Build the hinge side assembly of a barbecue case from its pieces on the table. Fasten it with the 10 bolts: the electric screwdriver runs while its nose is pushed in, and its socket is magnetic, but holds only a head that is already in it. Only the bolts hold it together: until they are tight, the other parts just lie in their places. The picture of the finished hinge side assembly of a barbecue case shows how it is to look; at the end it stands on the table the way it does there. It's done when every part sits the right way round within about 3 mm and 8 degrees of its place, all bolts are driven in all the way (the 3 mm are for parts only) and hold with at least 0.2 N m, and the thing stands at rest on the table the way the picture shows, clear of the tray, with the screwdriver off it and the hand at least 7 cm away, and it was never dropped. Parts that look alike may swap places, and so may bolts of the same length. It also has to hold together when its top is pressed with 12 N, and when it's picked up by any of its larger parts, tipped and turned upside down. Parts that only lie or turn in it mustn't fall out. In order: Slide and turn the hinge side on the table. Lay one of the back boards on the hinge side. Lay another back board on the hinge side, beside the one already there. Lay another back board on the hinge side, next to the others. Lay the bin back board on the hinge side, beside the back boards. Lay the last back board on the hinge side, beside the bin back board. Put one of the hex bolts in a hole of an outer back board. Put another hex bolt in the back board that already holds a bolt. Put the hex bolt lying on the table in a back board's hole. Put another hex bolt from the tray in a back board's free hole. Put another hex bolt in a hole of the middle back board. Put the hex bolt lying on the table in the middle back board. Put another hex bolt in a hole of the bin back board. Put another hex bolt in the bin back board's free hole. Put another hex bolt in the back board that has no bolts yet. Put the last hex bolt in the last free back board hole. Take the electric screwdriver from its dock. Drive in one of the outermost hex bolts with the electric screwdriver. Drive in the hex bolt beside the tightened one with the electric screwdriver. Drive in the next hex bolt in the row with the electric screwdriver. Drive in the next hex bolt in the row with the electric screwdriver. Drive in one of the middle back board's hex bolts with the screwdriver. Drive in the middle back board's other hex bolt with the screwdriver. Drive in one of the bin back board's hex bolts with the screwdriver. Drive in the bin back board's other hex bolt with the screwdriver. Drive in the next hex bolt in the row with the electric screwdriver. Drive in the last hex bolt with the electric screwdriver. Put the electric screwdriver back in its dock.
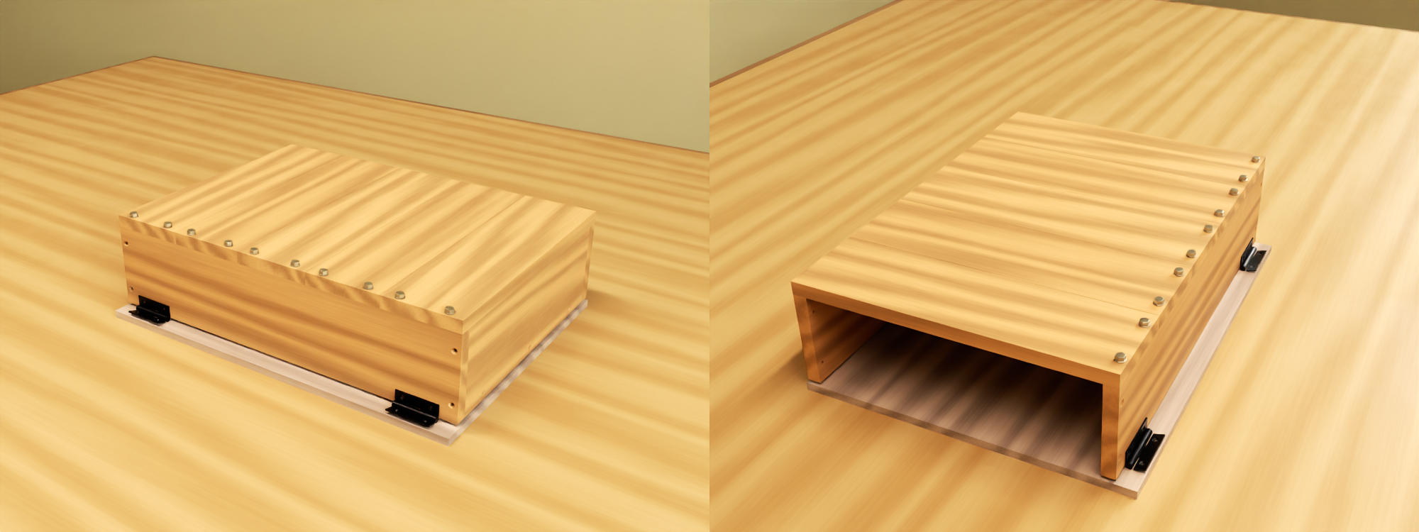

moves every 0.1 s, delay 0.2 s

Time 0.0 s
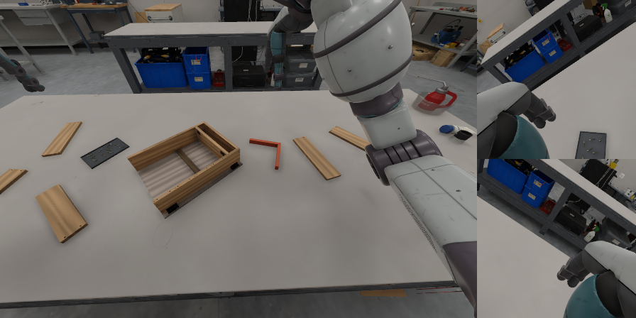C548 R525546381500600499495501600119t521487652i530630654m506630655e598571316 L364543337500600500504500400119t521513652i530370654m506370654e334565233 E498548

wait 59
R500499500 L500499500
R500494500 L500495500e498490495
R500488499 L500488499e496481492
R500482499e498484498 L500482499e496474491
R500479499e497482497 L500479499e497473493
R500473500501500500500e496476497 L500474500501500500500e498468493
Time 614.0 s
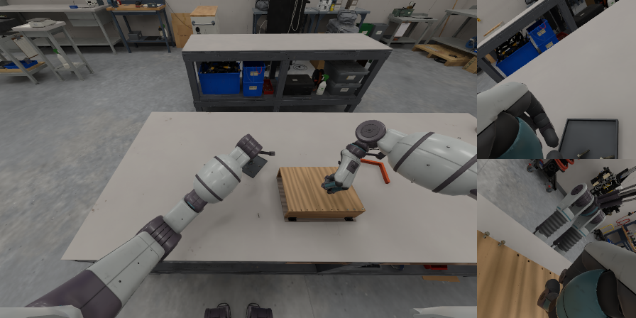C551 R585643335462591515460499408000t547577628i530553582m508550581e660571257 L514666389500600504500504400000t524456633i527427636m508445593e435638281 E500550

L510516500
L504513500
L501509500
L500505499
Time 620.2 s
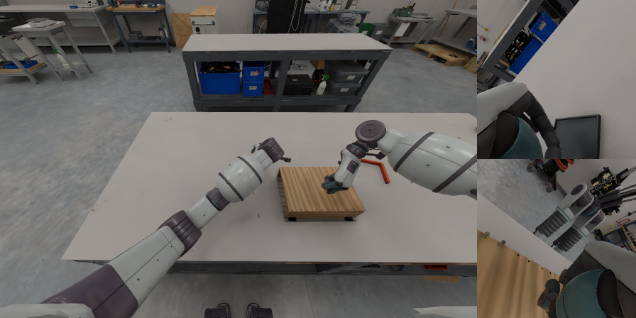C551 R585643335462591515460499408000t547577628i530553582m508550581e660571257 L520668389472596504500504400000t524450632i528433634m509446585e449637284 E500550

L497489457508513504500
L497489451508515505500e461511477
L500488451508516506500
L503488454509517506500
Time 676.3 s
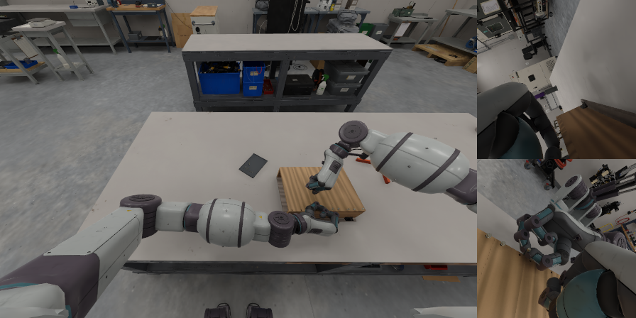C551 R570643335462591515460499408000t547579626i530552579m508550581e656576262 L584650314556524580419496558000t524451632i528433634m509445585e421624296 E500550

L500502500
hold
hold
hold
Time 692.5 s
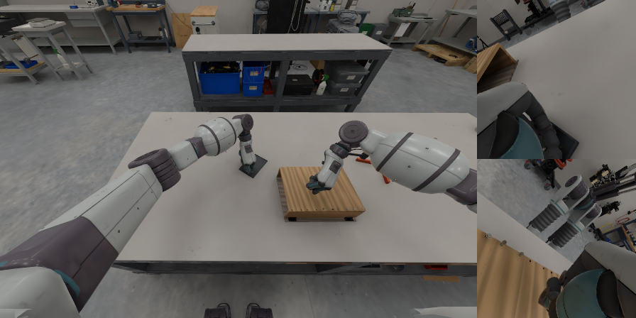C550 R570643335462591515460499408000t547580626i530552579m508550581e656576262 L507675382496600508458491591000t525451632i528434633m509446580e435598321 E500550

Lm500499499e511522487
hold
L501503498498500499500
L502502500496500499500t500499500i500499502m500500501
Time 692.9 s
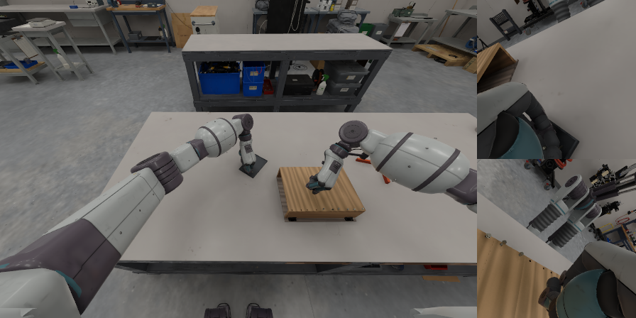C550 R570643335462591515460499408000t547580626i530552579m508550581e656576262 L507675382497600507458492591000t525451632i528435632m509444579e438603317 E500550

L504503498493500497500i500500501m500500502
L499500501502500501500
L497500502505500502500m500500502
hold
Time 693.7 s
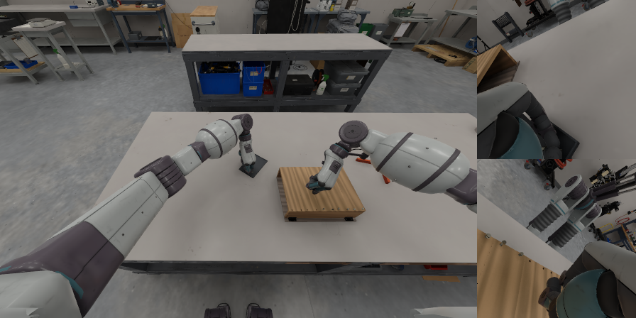C550 R570643335462591515460499408000t547580626i530552579m508550581e656576262 L507675382497600506458493591000t524451632i528434634m509444581e438603317 E500550

L504501498492500497500m500500501
L505501497490500496500
L504501498493500497500
hold
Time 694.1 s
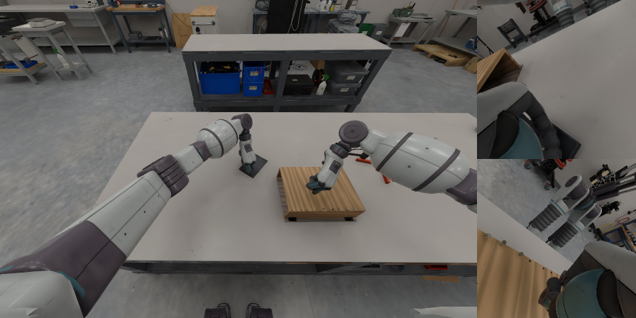C550 R570643335462591515460499408000t547580626i530552579m508550581e656576262 L509675381501600498458502591000t524451632i528434634m509445582e443602318 E500550

L500501500
Lm500501501
hold
Li500500501
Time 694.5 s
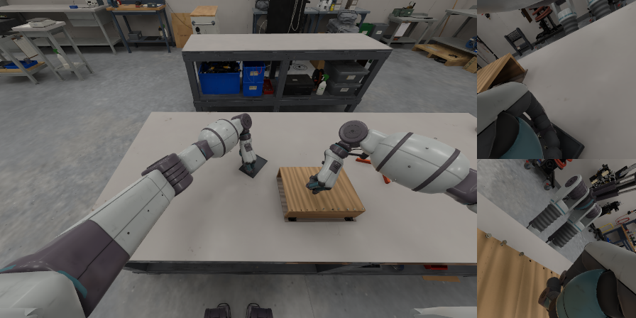C550 R570643335462591515460499408000t547580626i530552579m508550581e656576262 L509675381502600496458505591000t524451632i528434633m509445582e444602319 E500550

Lt500499500i500499501m500500502
Lt500502501i499496502m500500507
Lt500504501i499495502m500501509
Li499494502m500500507
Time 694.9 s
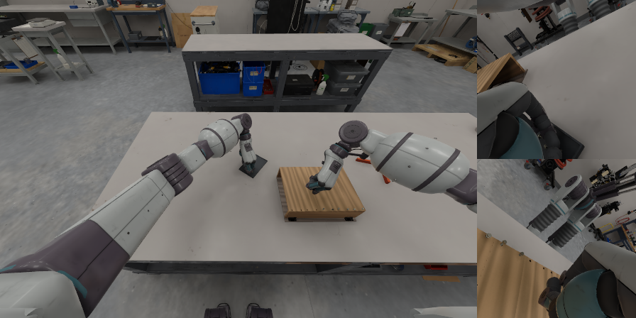C550 R570643335462591515460499408000t547580626i530552579m508550581e656576262 L509675381502600496458505591000t524452633i528433634m509446585e444602319 E500550

Li499495502
Li499495502m500499502
L501502500
L502501500
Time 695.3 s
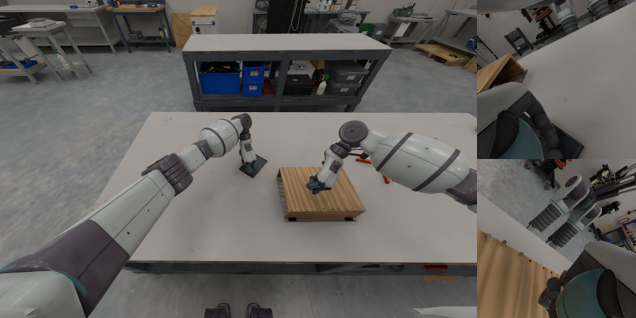C550 R570643335462591515460499408000t547580626i530552579m508550581e656576262 L509675381502600496458505591000t524455633i527429634m509446592e444602319 E500550

hold
Lt500499500i500499502
L500502501t500498499i500500501m500500499
Lt500496498i500502499m500500496
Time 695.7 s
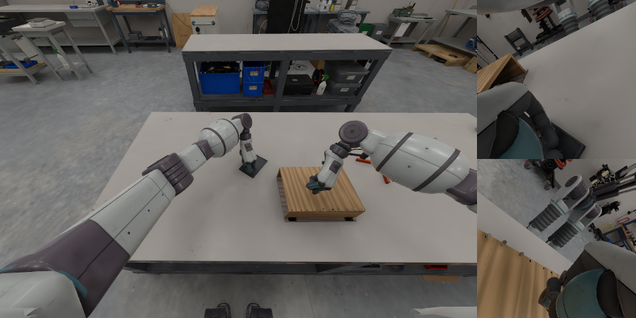C550 R570643335462591515460499408000t547580626i530552579m508550581e656576262 L509675381502600496458505591000t524455633i527428635m509445593e444602319 E500550

Lt500496498i500503499m500501496
L500502500m500500496
Lm500500496
Lt500498500i500501500m500500496
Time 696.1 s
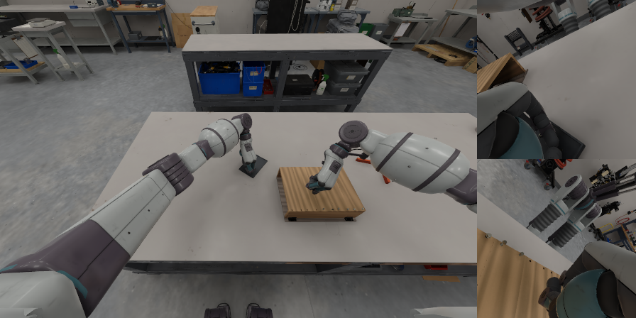C551 R570643335462591515460499408000t547580626i530552579m508550581e656576262 L509675381502600496458505591000t524451631i528431633m509446589e444602319 E500550

Lm500500496
Lt500499500m500500496
Lt500499500m500500496
Lm500499497
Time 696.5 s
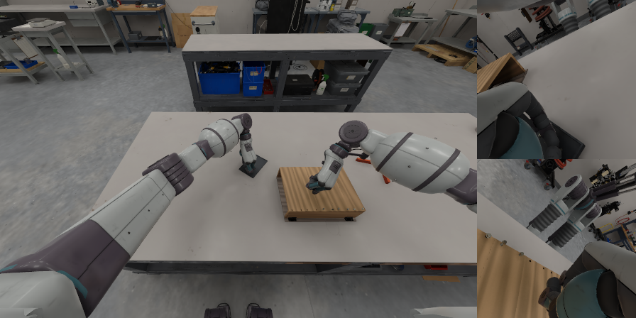C550 R570643335462591515460499408000t547580626i530552579m508550581e656576262 L509675381502600496458505591000t524450632i528432633m509445584e444602319 E500550

L500502500
hold
Lm500500501
L500501500
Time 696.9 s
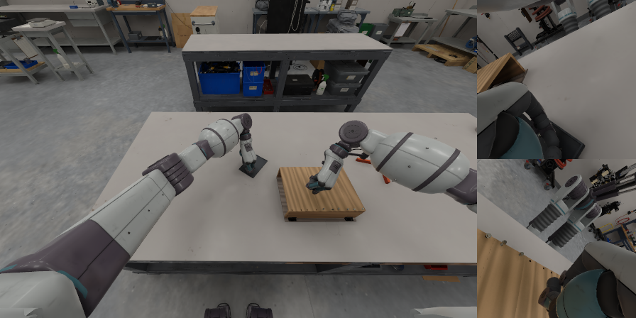C550 R570643335462591515460499408000t547580626i530552579m508550581e656576262 L509675381502600496458505591000t524450632i528432633m509444581e444602319 E500550

hold
hold
hold
hold
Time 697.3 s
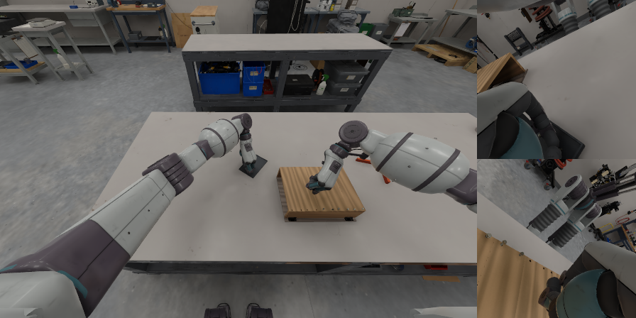C551 R570643335462591515460499408000t547580626i530552579m508550581e656576262 L509675381502600496458505591000t524450632i528432633m509445582e444602319 E500550

hold
hold
Le521524483
hold
L501501498t500499500
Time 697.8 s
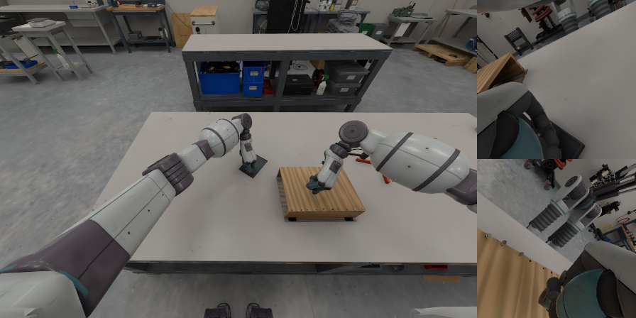C550 R570643335462591515460499408000t547580626i530552579m508550581e656576262 L509675381502600496458504591000t524450632i528432633m509445582e446604317 E500550

L500496501m500500499e498500500
L499493500502500497500e486499501
L497490499503500493500i500500501m500500501e474502498
L497487499505500489500e465504495
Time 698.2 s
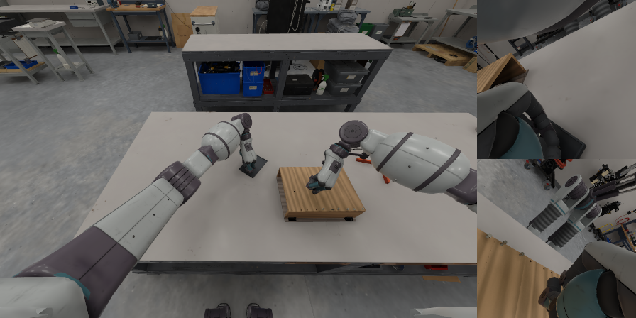C550 R570643335462591515460499408000t547580626i530552579m508550581e656576262 L509674381502600496458504591000t524450632i528432634m509445582e447607315 E500550

L497488498506500485500m500501502e460506493
L497490498506500485500i500501500
L497491499505500488500m500500501e472504493
L499494500503500492500m500500501
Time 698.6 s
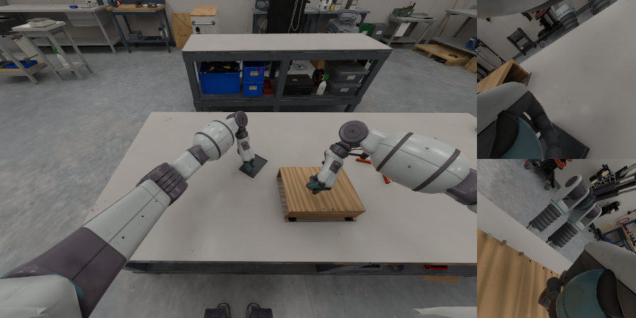C551 R570643335462591515460499408000t547580626i530552579m508550581e656576262 L509669381518598504459504591000t524450632i528431635m509445583e433610312 E500550

hold
Lm500500501
hold
L500500500
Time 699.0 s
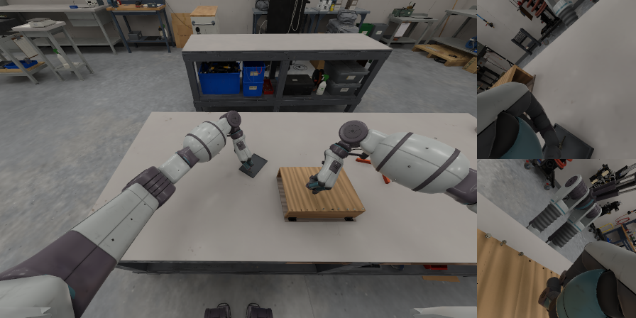C551 R570643335462591515460499408000t547580626i530552579m508550581e656576262 L509667381527596508459504591000t524450632i527432635m509445584e429610311 E500550

hold
hold
hold
hold
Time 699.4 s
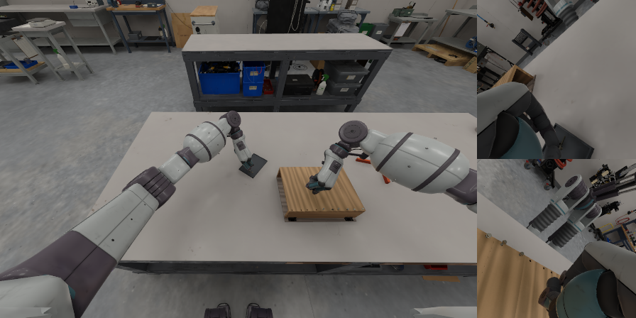C551 R570643335462591515460499408000t547580626i530552579m508550581e656576262 L509667381527596508459504591000t524450632i527432635m509445585e429610311 E500550

hold
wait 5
L500500498
R499500500 L499499491501499499500
R498500500 L497497482502498497500
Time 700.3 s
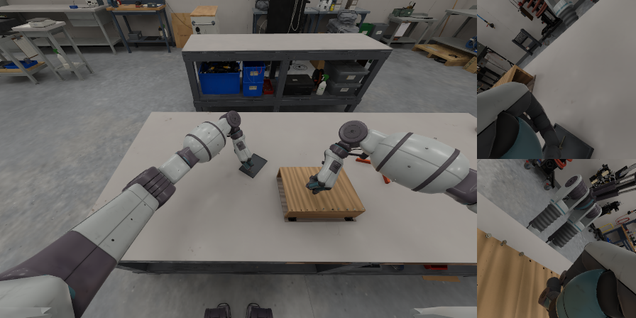C551 R570643335462591515460499408000t547580626i530552579m508550581e656576262 L509667381527596508459504591000t524450632i527432635m509445585e428610311 E500550

R496500499 L493495468504497495500
R495499499 L492493456505497494500
R494499500 L493492448507496492500e452527456
R495499500 L497490446507495491500
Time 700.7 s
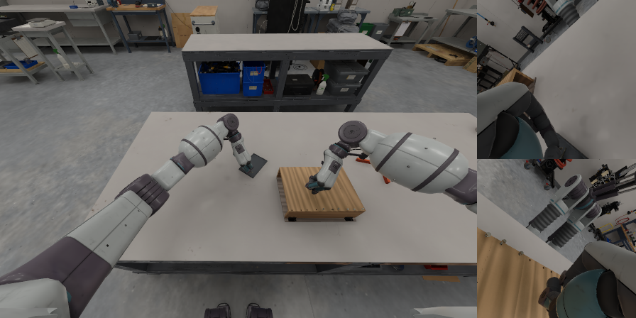C551 R569643335462591515460498408000t547580626i530552579m508550581e655577262 L508666371530594513457502590000t524450632i527432635m509445585e416618300 E500550

R495500500 L500490445508494490500
R495500500 L504489445508494489500
R494500501 L509489445509494488500
R494500500 L514489447509494488500
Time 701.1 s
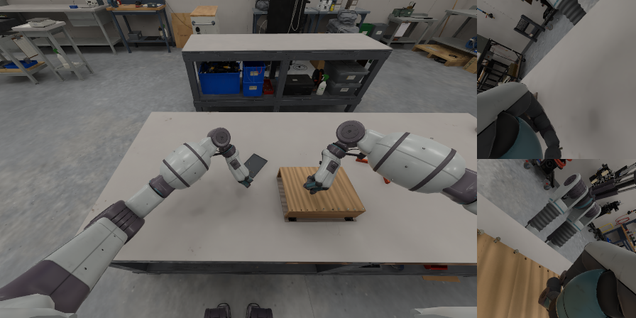C551 R567643335462591515460499408000t547580626i530552579m508550581e655578263 L507661350539588526450497586000t524450632i527432635m509445585e399628280 E500550

R494500500 L520489449510494487500
R495501500 L526489452511493487500
R495501500 L532488456511493487500
R495500500 L536488461511493487500
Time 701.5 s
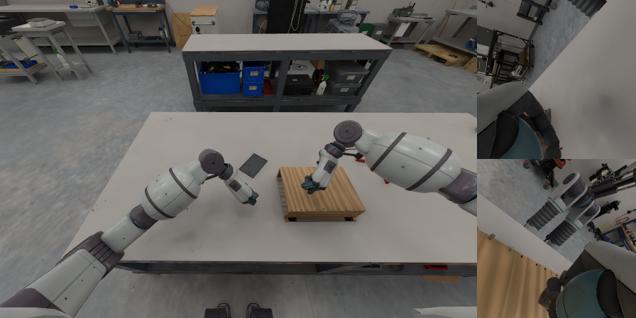C551 R565643335462591515460499408000t547580626i530552579m508550581e654579264 L514656330549576542441494581000t524450632i527432635m509445585e392636259 E500550

R494500500 L540488467511493487500e518523455
R494500500 L544490471511493488500
R495500500 L548490476510493488500
R495499501 L551489481510494488500e539521465
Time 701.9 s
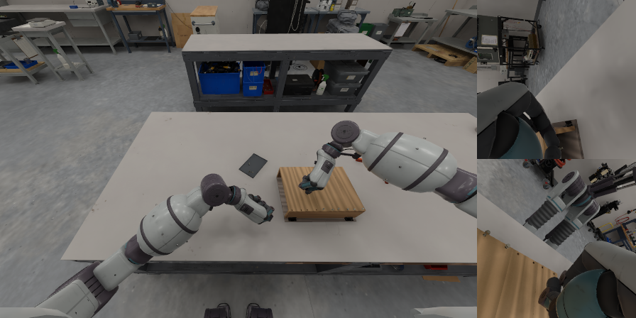C551 R562643335462591515460499408000t547580626i530552579m508550581e653580265 L530651316556560558432493573000t524450632i527432635m509445585e398644242 E500550

R495500501 L553490487510494489500
R495500500 L553491490510494490500
R495500500 L554492496509494491500e550515476
R494500500 L553493500508495492500
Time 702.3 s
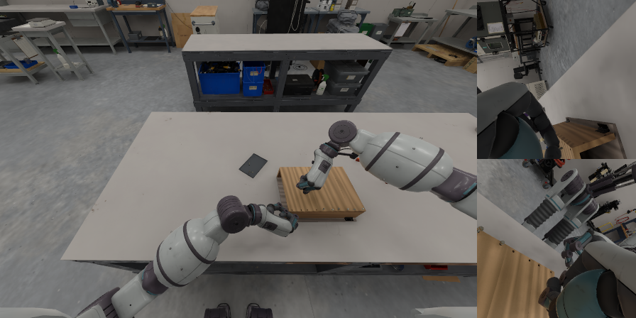C550 R560643335462591515460499408000t547580626i530552579m508550581e653580266 L550645309558542570425494566000t524450632i527432635m509445585e415652230 E500550

R494500500 L550497504507496493500e547509488
R494501500 L543502506506497494500
R494501500 L531509508503498496500
R495500500 L520514509502499498500
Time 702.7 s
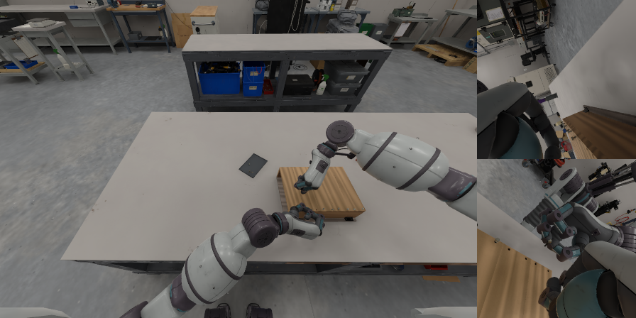C550 R558643335462591515460499408000t547580626i530552579m508550581e652581267 L570642310557528578420496560000t524450632i527432635m509445585e433656224 E500550

R495499500 L511516509
R495499500 L506514507
R496500500 L503510504
R498500500 L501506502
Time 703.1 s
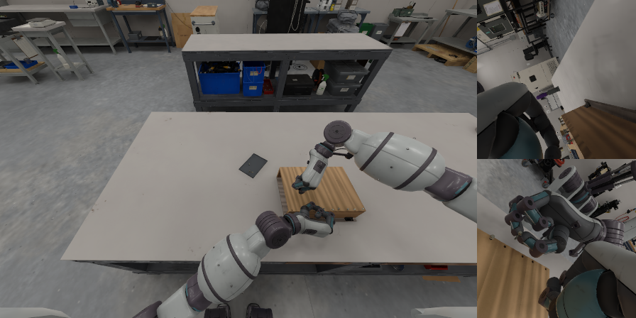C551 R556643335462591515460499408000t547580626i530552579m508550581e651582268 L578647314556524579419497558000t524450632i527432635m509445585e436656227 E500550

L500503500
hold
hold
hold
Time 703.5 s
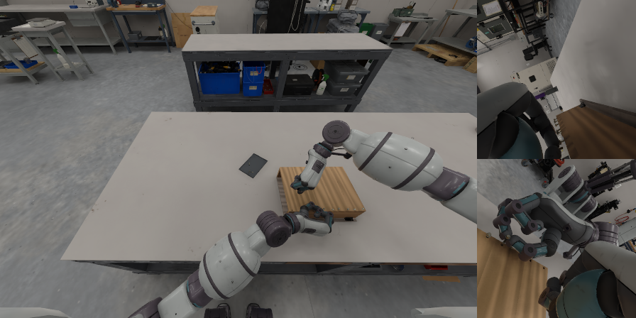C551 R555643335462591515460499408000t547580626i530552579m508550581e651582268 L579649314556524579419497559000t524450632i527432635m509445585e436656228 E500550

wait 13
L499502500
L498503500
L499503500
hold
hold
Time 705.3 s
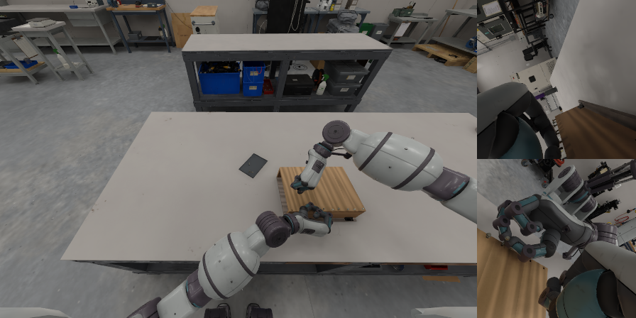C551 R555643335462591515460499408000t547580626i530552579m508550581e651582268 L578650314556524579419497559000t524450632i527432635m509445585e435656228 E500550

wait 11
L500501500
L499502500
L499502500
L500501500
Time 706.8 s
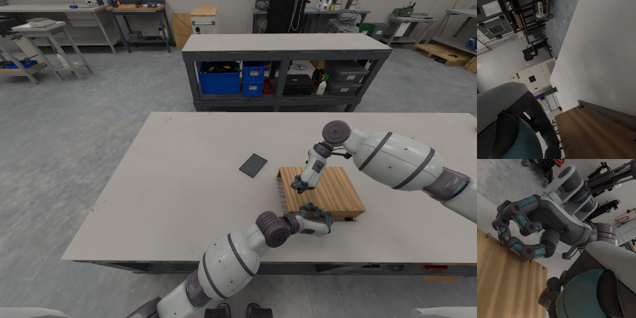C551 R555643335462591515460499408000t547580626i530552579m508550581e651582268 L578651314556524579419497559000t524450632i527432635m509445585e435656228 E500550

hold
hold
hold
hold
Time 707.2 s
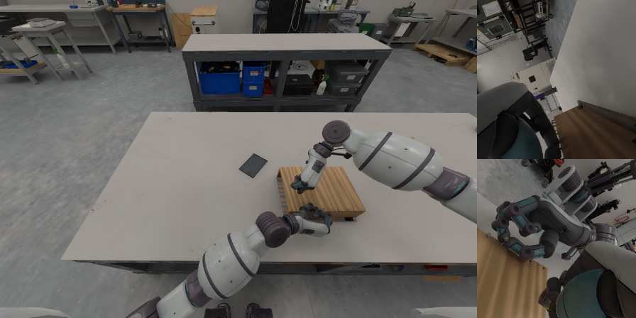C551 R555643335462591515460499408000t547580626i530552579m508550581e651582268 L578651314556524579419497559000t524450632i528432635m509445585e435656228 E500550

hold
hold
hold
hold
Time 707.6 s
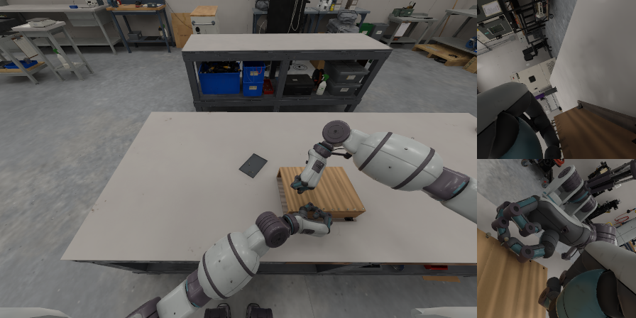C551 R555643335462591515460499408000t547580626i530552579m508550581e651582268 L578651314556524579419497559000t524450632i528432635m509445585e435656228 E500550

hold
hold
Lm500500501
Lt500502501i500498500m500500503
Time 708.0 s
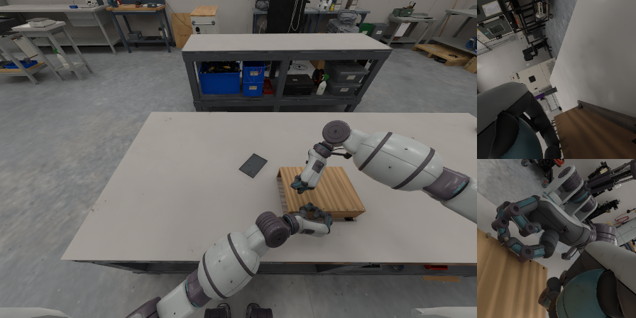C551 R555643335462591515460499408000t547580626i530552579m508550581e651582268 L578651314556524579419497559000t524450632i528432635m509445585e435656228 E500550

Lt500506501i499495500m500500506
Lt500508501i499494501m500500507
hold
hold
